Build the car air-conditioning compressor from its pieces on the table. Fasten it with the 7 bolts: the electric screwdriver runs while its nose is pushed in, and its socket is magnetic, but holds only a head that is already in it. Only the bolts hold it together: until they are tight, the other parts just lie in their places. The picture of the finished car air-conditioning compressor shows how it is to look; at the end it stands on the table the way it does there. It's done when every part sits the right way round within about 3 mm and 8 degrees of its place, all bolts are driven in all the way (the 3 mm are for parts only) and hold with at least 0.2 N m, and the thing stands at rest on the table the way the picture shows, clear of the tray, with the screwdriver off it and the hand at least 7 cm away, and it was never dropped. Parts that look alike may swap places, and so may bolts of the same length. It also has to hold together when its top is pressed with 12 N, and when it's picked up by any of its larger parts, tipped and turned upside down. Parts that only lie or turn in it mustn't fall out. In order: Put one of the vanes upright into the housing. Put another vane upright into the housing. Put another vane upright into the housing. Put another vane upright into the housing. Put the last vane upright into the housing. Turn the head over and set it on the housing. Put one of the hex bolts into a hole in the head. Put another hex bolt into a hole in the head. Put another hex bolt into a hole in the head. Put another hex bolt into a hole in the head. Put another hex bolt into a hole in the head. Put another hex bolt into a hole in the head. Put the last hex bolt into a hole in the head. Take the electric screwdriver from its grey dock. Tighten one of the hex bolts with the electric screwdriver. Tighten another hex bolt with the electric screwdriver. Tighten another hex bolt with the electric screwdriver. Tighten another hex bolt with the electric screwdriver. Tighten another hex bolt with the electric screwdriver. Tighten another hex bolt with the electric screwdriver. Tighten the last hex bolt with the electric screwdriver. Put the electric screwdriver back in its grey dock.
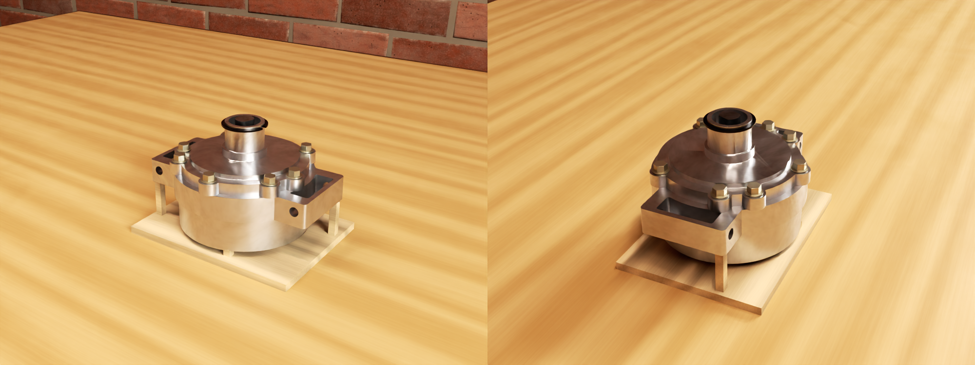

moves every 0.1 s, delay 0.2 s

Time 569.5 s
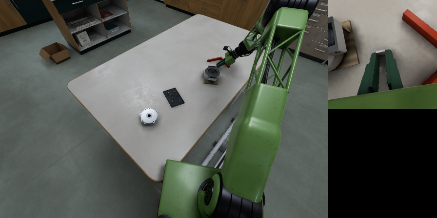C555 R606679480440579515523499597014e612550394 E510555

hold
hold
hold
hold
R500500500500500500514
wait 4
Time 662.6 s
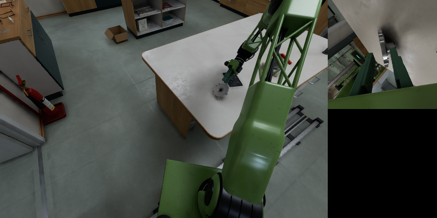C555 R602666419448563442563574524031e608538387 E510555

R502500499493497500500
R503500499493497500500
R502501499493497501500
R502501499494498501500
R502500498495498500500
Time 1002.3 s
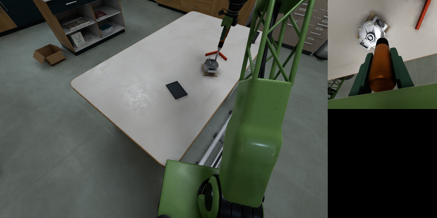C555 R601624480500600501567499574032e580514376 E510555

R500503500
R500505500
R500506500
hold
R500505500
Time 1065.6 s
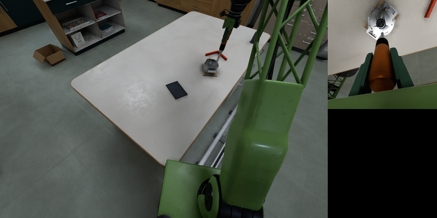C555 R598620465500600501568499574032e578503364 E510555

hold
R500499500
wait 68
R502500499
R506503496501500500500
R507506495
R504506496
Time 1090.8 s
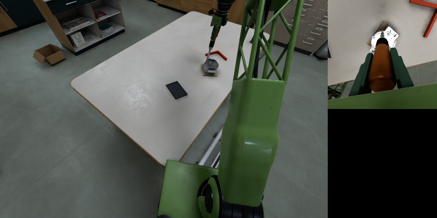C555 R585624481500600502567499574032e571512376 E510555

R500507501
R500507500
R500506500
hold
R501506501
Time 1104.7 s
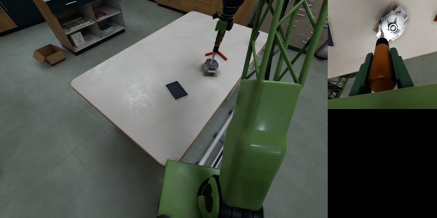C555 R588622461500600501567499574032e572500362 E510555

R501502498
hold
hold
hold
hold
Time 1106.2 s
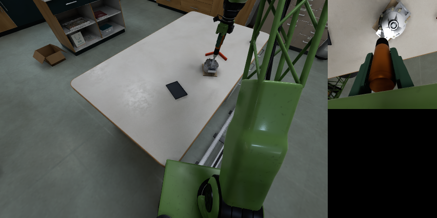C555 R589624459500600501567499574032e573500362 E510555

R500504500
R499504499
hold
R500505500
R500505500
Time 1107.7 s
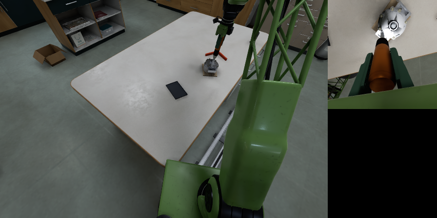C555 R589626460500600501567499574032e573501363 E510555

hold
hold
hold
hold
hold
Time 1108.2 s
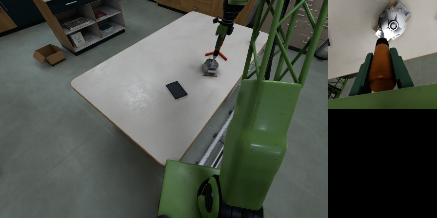C555 R589627460500600501567499574032e573501363 E510555

hold
hold
hold
R500506500
hold
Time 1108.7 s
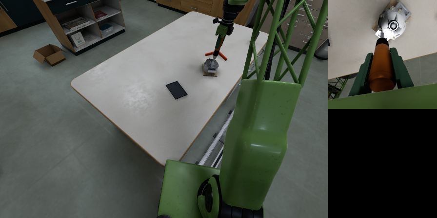C555 R589627460500600501567499574032e573501363 E510555

R500506500
hold
R500507500
hold
hold
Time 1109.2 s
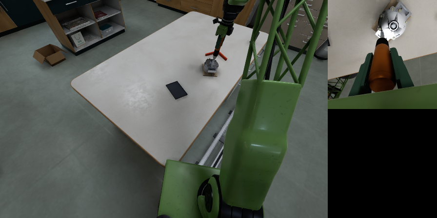C555 R589627460500600501567499574032e573501364 E510555

hold
hold
hold
R500507500
hold
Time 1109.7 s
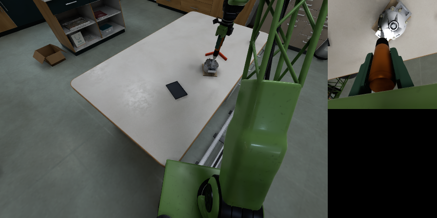C555 R589627460500600501567499574032e573501364 E510555

hold
hold
hold
R500507500
hold
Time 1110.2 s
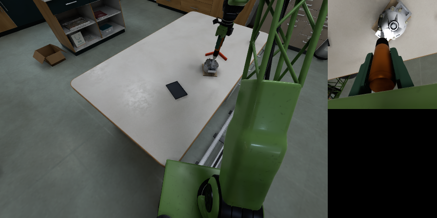C555 R589627460500600501567499574032e573501364 E510555

hold
hold
hold
hold
hold
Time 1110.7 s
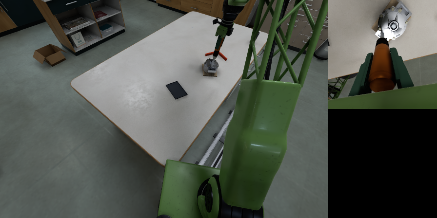C555 R589628460500600501567499574032e573501364 E510555

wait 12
R500503500
R500495500
R499485503500501500500
R498476508501502500500
R497471519501502500500
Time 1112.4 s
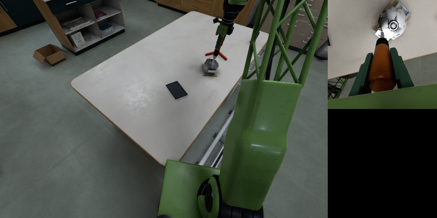C555 R589626459500600501567499574032e573501363 E510555

R496475533
R495488544500500501500
R496501545500498501500
R497508538
R498511527
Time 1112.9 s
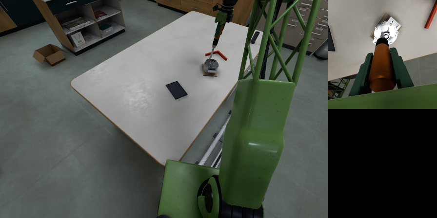C555 R587615475499600501569500573032e572505368 E510555

R500509515
R501505507500500499500
R501503502
hold
hold
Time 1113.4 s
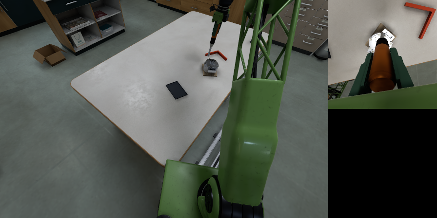C555 R587620485500600501568500574032e572515378 E510555

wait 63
R501499500
R504501499
R507504497
R508505495
R507504495
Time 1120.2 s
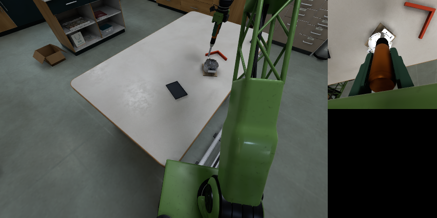C555 R588621485500600501568499574032e573515378 E510555

R505503497
R503502499
R501501500
hold
hold
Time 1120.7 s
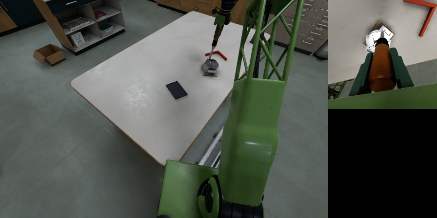C555 R591624483500600501568499574032e575515378 E510555

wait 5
R500501500
R499504499
R499506499
R499507500
hold
R501505500
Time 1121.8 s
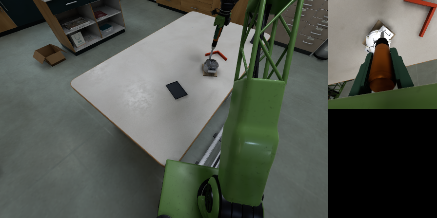C555 R590624484499600501568499574032e575515378 E510555

hold
R501506500
R500506500
R499506500
R500505500
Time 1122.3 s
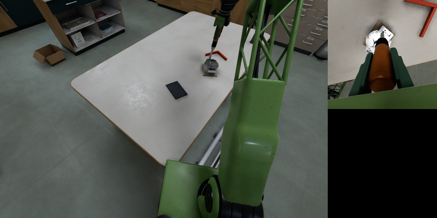C555 R591625484499600501568500574032e575516379 E510555

R500505500
R500506500
R499506500
R500507500
hold
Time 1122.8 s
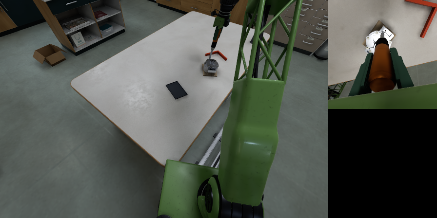C555 R590626484499600501568500574032e575516379 E510555

R500507500
hold
R500507500
R500507500
hold
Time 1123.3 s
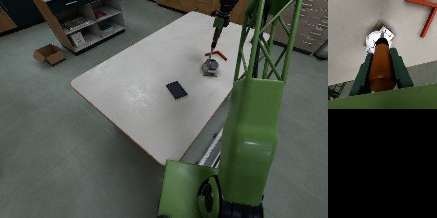C555 R590626484500600501568499574032e574516379 E510555

R500507500
hold
hold
hold
hold
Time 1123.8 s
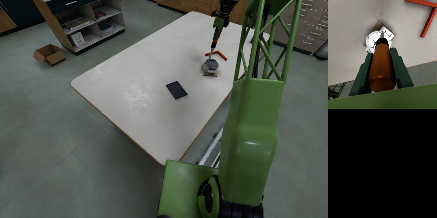C555 R590627484499600501568499574032e574516379 E510555

hold
hold
R500506500
R500507500
hold
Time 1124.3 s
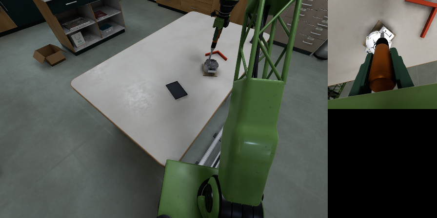C555 R590627484499600501568499574032e574516379 E510555

R500507500
R500508500
hold
hold
hold
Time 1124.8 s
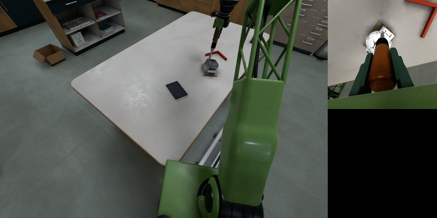C555 R590627484499600501568499574032e574516379 E510555

hold
R500508500
hold
hold
hold
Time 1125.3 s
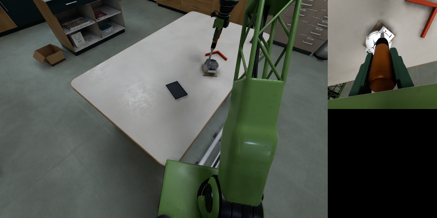C555 R590627484499600501568499574032e574516379 E510555

R500508500
hold
hold
R500508500
R500508500500500500500
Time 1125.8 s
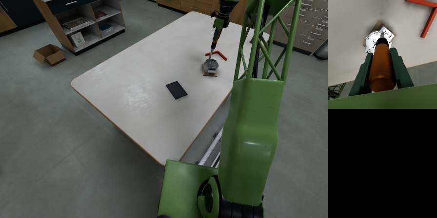C555 R590628484500600501568499574032e574516379 E510555

hold
hold
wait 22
R500504500
R500497501
R499489498
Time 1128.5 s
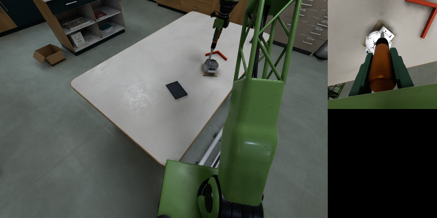C555 R590628484500600501567499574032e574516379 E510555

R497484495
R491483484501500501500
R484490473501499502500
R483497466
R486498467500499500500
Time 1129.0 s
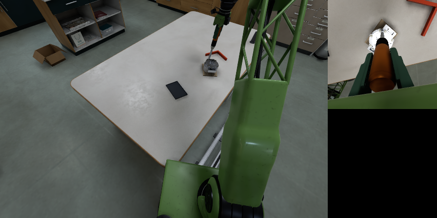C555 R588622479499600502567499574032e573512375 E510555

R492499473499500499500
R496499481499501499500
R499499489499501499500
R499498495
R499499498
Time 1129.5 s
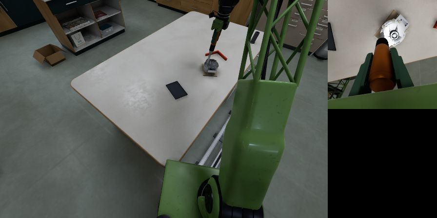C555 R582622465499600502567499574032e570502365 E510555

hold
hold
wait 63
R502499499
R505501496
R508502495
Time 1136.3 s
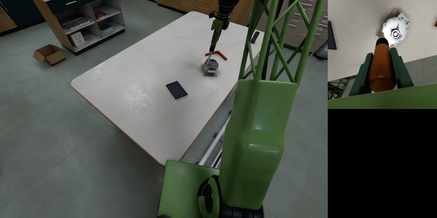C555 R582621464500600502567499574032e569501364 E510555

R506502496
R502502498
hold
hold
hold
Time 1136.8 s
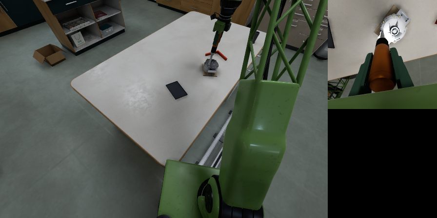C555 R585623462500600502567499574032e571501363 E510555

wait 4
R500500500
R500503499
R500505499
R500506499
R500507500
R500506500
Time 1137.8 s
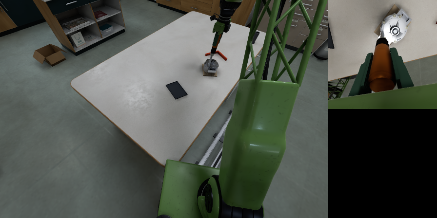C555 R585624462500600502567499574032e571501364 E510555

R500505500
R500504500
R500504500
R500505500500501500500
R500505500
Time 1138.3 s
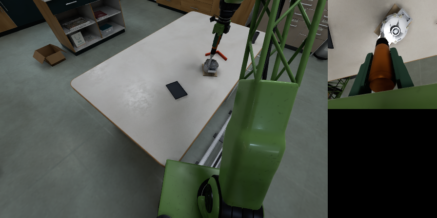C555 R585626462500600501567499574032e571501364 E510555

R500505500
R499505500
R499506500
hold
R500506500
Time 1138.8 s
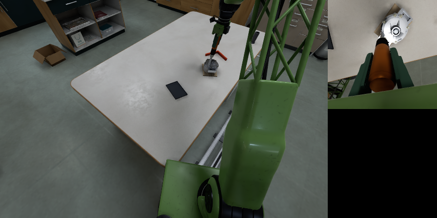C555 R584626462500600502568499574032e571502365 E510555

hold
hold
hold
R500506500
hold
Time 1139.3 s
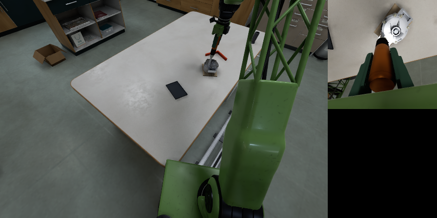C555 R584627462500600502568499574032e571502365 E510555

hold
hold
hold
hold
hold
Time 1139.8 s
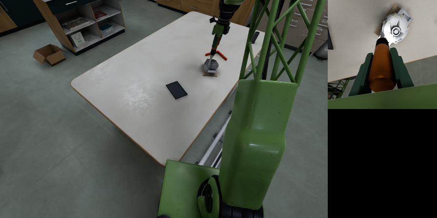C555 R584627462500600502568499574032e571502365 E510555

hold
hold
hold
R500505500
hold
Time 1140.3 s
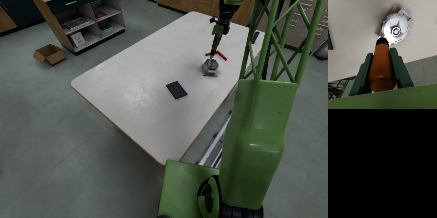C555 R584627462500600502568499574032e571502365 E510555

R500505500
hold
R500506500
hold
hold
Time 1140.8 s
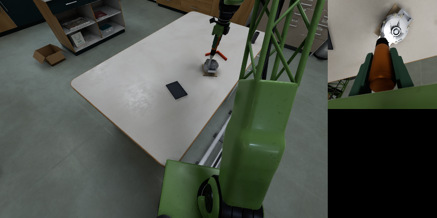C555 R584627462500600502568499574032e571502365 E510555

hold
hold
hold
hold
hold
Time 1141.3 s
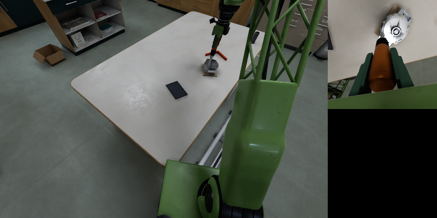C555 R584627462500600502568499574032e571502365 E510555

R500505500
hold
hold
hold
hold
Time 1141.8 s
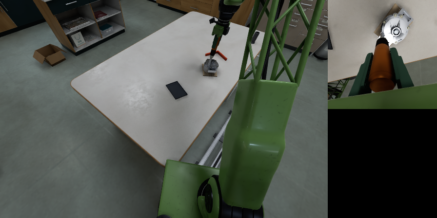C555 R584628462500600502567499574032e571502365 E510555

hold
hold
hold
hold
hold
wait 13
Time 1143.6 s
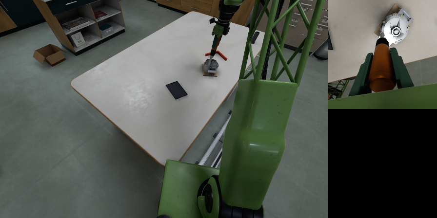C555 R584628462500600502568499574032e571502365 E510555

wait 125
R500504500
R500497500
R500488500
R500479500
R501470499
R500463500
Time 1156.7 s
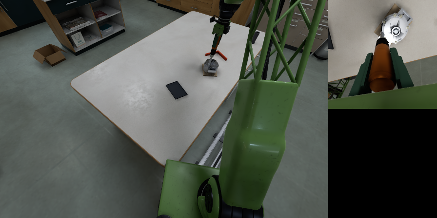C555 R584626462500600502568499574032e571501364 E510555

R499462501
R498470501
R499481501
R499489500
R500493499
